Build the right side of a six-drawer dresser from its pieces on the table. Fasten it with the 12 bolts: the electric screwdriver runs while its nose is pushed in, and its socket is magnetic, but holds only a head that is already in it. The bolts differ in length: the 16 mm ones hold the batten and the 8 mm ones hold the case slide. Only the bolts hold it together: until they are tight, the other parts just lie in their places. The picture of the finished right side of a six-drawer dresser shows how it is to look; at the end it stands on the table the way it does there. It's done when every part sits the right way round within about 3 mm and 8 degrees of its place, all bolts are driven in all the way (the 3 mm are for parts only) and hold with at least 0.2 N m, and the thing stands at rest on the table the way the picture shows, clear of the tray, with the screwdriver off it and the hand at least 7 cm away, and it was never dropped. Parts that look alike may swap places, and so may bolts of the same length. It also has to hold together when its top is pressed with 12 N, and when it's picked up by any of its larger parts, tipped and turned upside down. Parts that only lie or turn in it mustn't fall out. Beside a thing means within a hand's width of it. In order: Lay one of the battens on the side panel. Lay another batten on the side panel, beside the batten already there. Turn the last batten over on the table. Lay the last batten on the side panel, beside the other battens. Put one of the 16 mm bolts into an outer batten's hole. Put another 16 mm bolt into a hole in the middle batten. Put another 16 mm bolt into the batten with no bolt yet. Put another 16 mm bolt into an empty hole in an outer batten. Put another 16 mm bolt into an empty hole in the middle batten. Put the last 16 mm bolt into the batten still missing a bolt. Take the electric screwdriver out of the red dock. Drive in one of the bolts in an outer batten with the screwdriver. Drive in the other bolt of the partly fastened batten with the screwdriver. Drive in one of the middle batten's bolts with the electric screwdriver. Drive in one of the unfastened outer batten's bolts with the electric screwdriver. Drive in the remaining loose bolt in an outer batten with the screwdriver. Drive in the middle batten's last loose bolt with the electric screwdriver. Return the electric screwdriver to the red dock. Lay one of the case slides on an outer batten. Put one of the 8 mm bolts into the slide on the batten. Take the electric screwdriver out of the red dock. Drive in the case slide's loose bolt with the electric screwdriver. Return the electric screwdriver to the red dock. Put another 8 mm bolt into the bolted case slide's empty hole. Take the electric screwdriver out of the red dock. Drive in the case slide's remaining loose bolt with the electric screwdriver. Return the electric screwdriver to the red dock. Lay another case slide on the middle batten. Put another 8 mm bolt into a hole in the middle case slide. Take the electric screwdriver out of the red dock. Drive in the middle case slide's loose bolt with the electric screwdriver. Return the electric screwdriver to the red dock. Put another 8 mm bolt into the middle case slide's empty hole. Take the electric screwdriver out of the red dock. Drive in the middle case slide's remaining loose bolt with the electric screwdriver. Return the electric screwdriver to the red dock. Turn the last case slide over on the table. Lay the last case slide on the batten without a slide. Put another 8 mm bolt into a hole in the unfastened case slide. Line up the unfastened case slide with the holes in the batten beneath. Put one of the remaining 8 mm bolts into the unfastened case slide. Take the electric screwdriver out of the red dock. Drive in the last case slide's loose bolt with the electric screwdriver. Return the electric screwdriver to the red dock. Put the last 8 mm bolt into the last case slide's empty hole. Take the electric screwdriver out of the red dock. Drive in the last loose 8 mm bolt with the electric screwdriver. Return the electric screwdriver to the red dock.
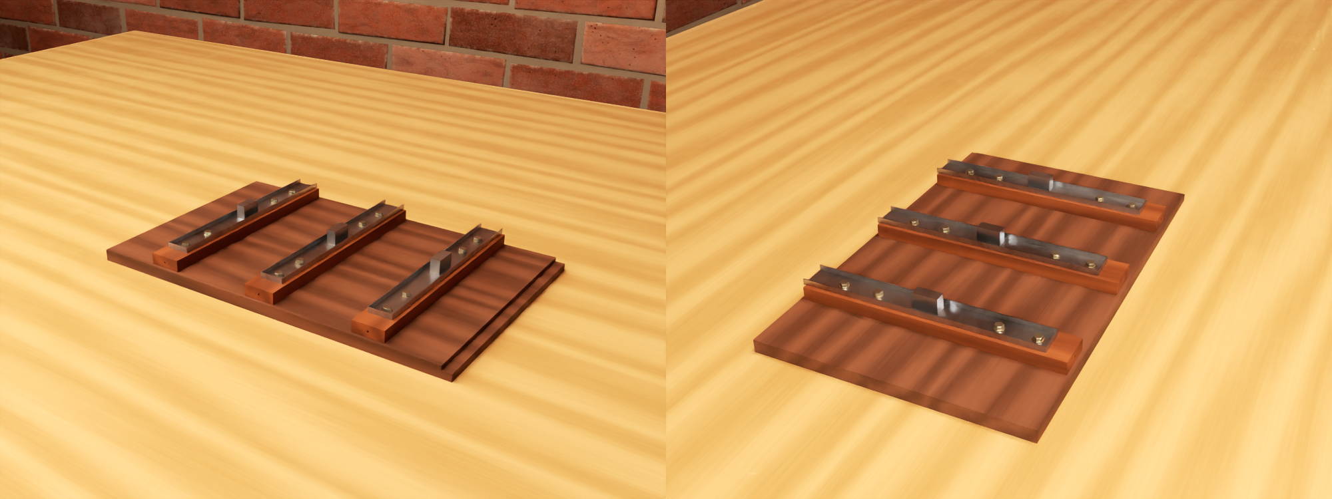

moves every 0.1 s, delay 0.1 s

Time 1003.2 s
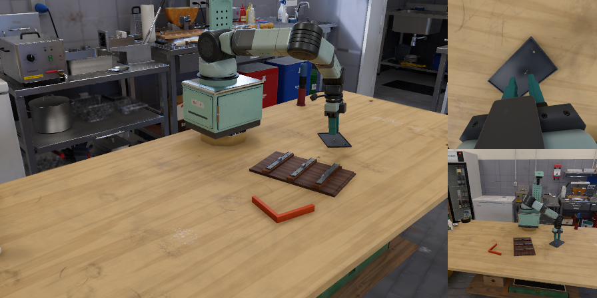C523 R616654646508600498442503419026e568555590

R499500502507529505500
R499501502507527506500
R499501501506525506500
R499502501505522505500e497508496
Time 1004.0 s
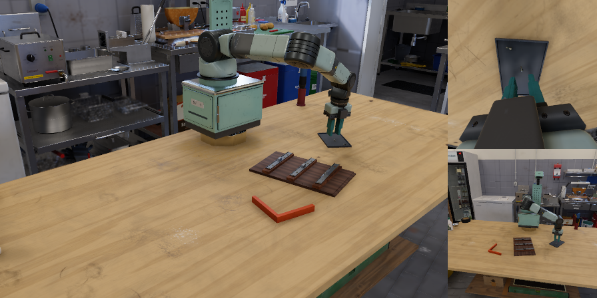C523 R615656647497599512404500471026e566561588

R500502500
hold
hold
hold
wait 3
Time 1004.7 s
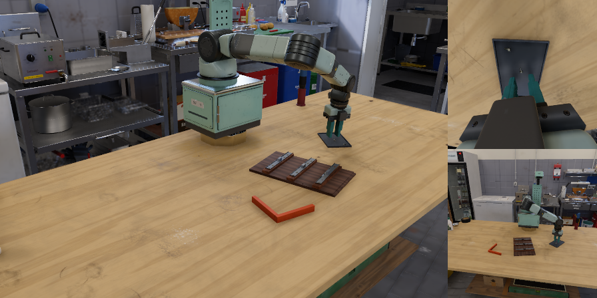C523 R615657647497599512404501471026e566562588

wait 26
Re505484508
Re511466518
Re513459525
Re513461529
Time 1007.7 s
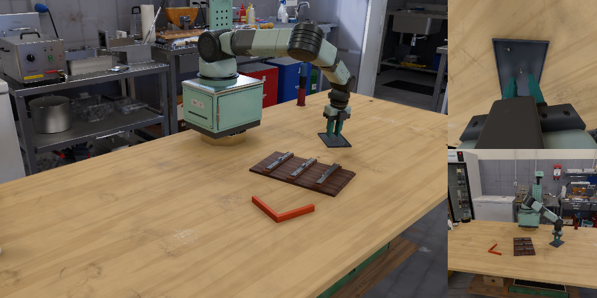C523 R615657647497599512404501471026e570550595

Re512466530
Re511470532
Re510474532
Re508479531
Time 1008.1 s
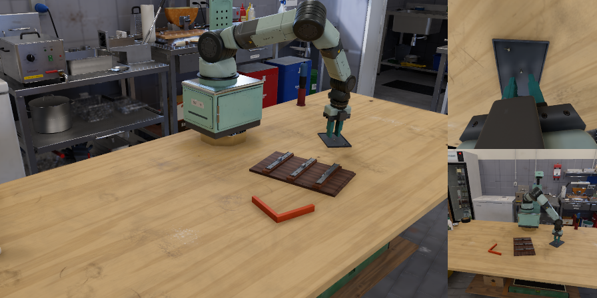C523 R615657647497599512404501471026e574537608

Re507483530
Re506485529
Re506488527
Re505490526
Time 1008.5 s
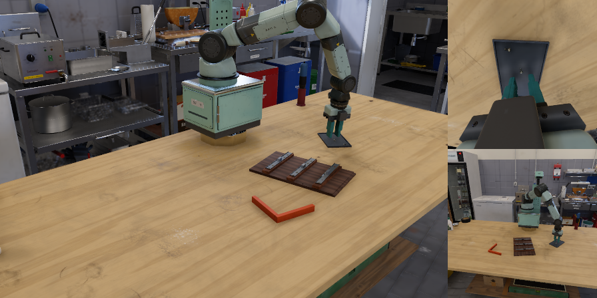C523 R615657647497599512404501471026e577530620

Re504492525
Re504493524
Re503496519
hold
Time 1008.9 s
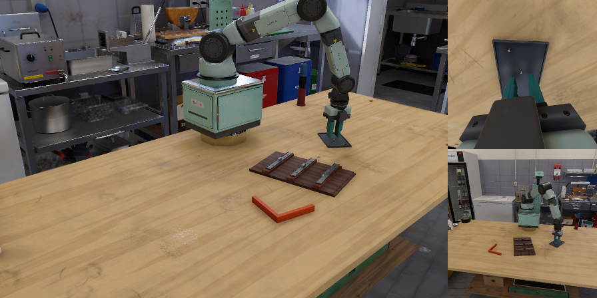C523 R615657647497599512404501471026e579527630

hold
hold
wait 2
R500501500500500500496
R500503500
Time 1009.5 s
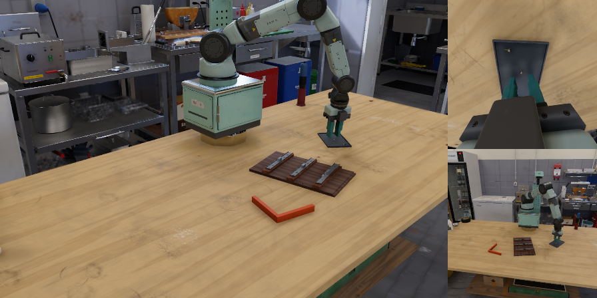C523 R615657647497599512404501471024e579527631

R500506500500501501496
R499507500500501501496
R499506500500500500496
R500503500500499500496
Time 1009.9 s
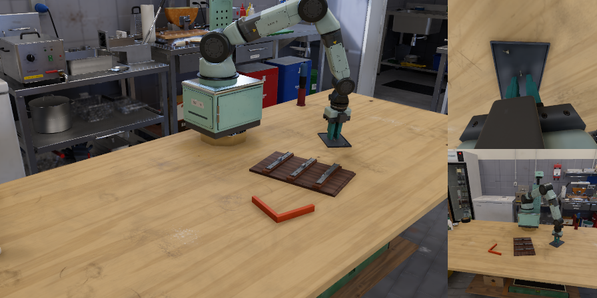C523 R615660647496599512404500471016e580529631

R500501500500500500496
hold
hold
R500500500500500500496
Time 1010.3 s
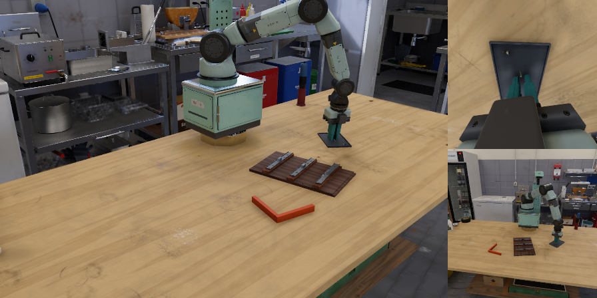C523 R615660647496599512404500471012e580530631

hold
R500500500500500500497
hold
hold
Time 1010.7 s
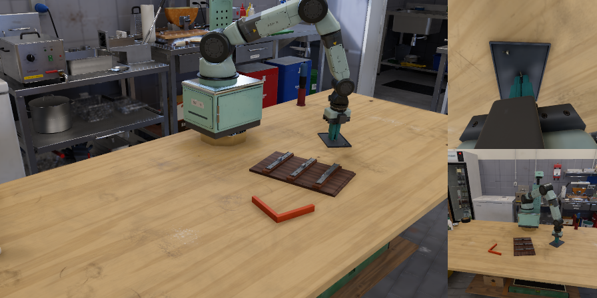C523 R615660647496599512404500471005e580530631

R500500500500500500504
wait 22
R500496499
R499487498499499500500
R498479492497495500500
R497476481492488501500
R495479473488482503500
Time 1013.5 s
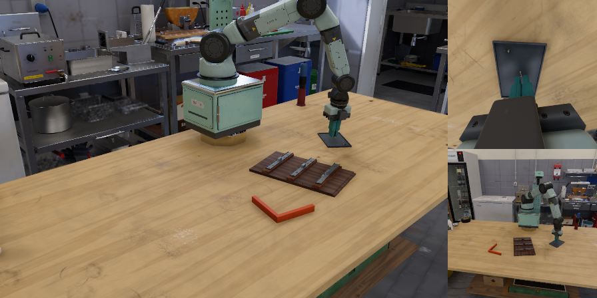C523 R614654644496600508406499466005e577523633

R493486471486478506500
R492493469486477508500
R493495468486477510500
R493497468487477513500
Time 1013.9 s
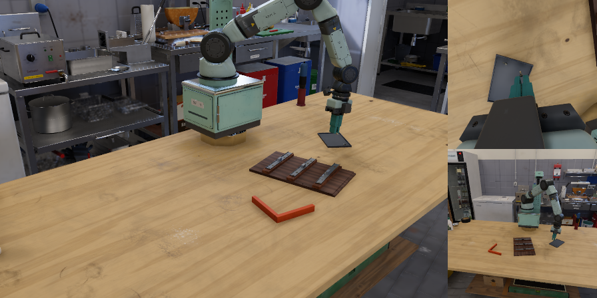C523 R612648633489599489420485443005e576520638

R493498469488477515500
R492500468489478517500
R492500469491480518500
R492499468492480520500
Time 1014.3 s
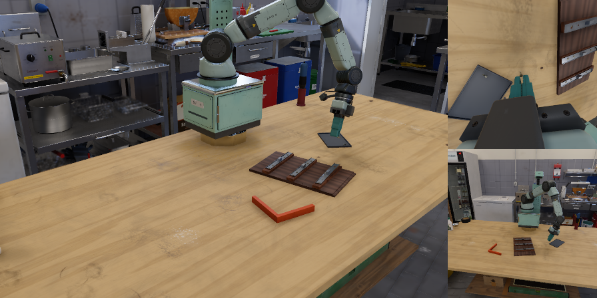C523 R608647617475590463453455424005e580527642

R493498468494481522500
R493498470495483523500
R493499470496485524500
R493498469498486525500
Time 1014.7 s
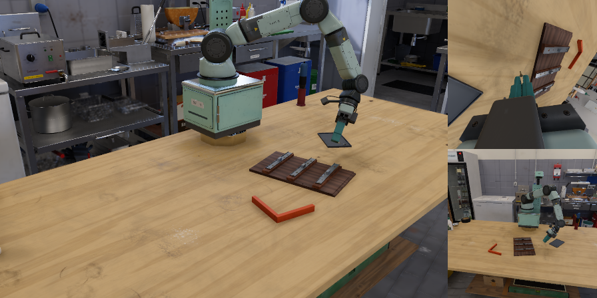C523 R605647604459575447493440420005e584537640

R493497469500487526500
R493496469501488527500
R493496470502490527500
R493497471503492527500
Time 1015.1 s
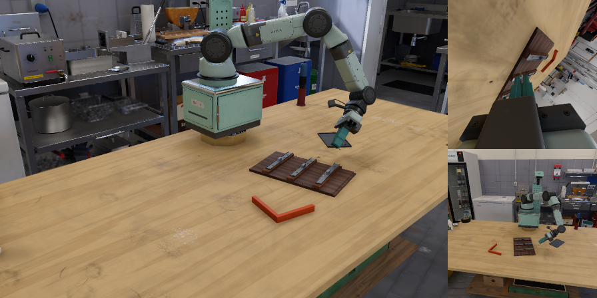C523 R602645590444555438532445423005e587549635

R492498471504493527500
R491498473505495527500
R490499473506496527500
R490501474507497526500
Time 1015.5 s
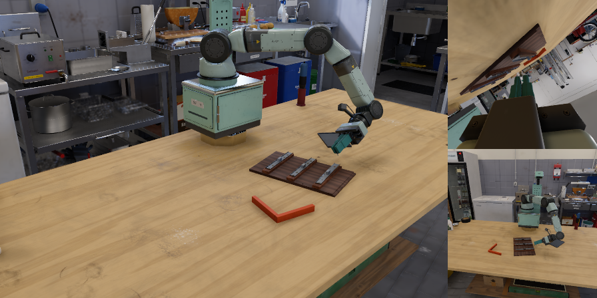C523 R598644577431534436557470423005e588564629

R492504477506499522500
R494507481505500518500
R496510487504500512500
R498511493502500506500
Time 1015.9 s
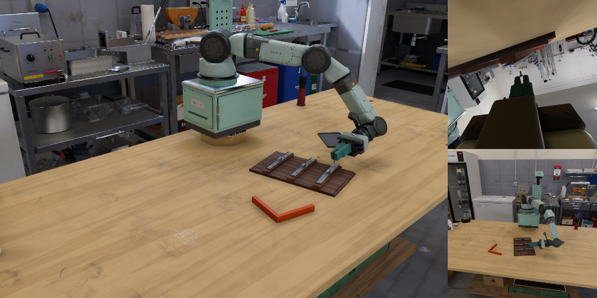C523 R595646568424517437563495423005e586580624

R500510497
R500509499500500501500
hold
hold
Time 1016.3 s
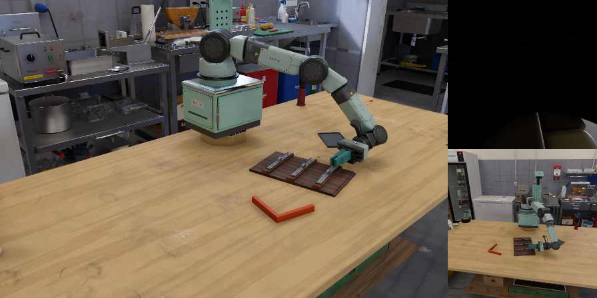C523 R595650567423514437563498422005e584586624

hold
hold
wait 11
R500498500
R500494500
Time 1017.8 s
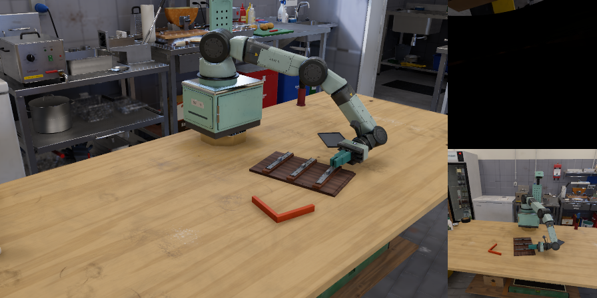C523 R595650567423514437563498422005e584585624

R500493500
R500496500
R500499500
hold
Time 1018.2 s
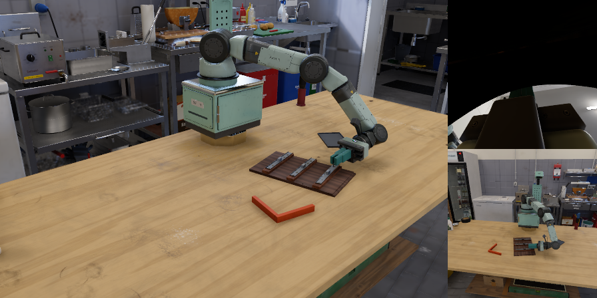C523 R595648567423514437563498422005e585583624

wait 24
R500498501500499499500
R502489504501499498500
R504482510502498495500
R507484522505497488500
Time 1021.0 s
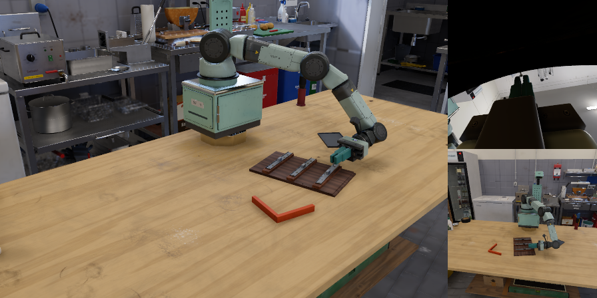C523 R596645568425517436564498423005e586574625

R510490534508495481500e502437509
R512497542511495478500
R513501546513495478500
R513503547514495478500
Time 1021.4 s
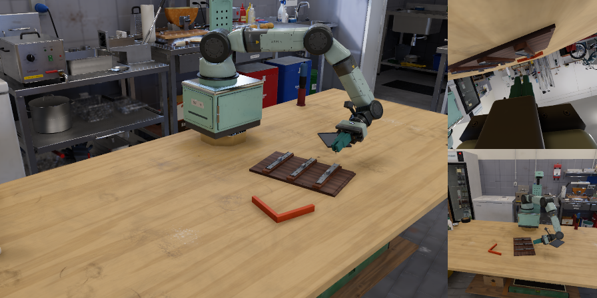C523 R600642583438544435568489428005e586549630

R513503546515496478500
R512504545517497479500
R512505547519498479500
R513506547520498481500
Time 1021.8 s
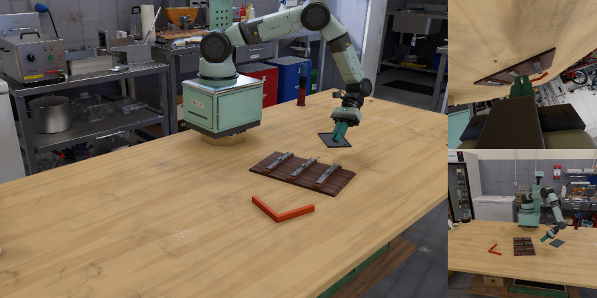C523 R605644604461575446568484428005e581530632

R513507547520498483500
R512509548522499484500
R511512547522500486500
R510516541521500489500
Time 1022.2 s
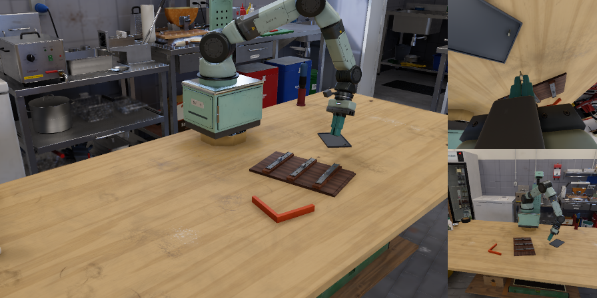C523 R610647624484595472566489426005e576523628

R509519533518499492500
R506520520512499495500
R503520511507500497500
R502516504
